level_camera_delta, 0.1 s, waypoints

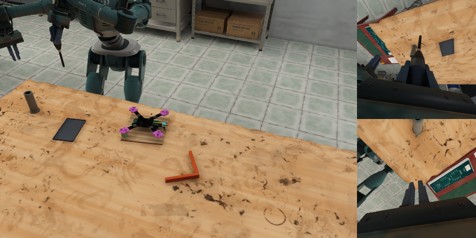R -794 693 1317, 1 100 0, -73 1 -68, 10. L -565 588 1282, -32 90 -30, 68 0 -73, 34. Base. Camera 905, 0 63 77, 100 0 0

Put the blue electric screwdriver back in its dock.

R501500500 L500500500500500500466 B500500426
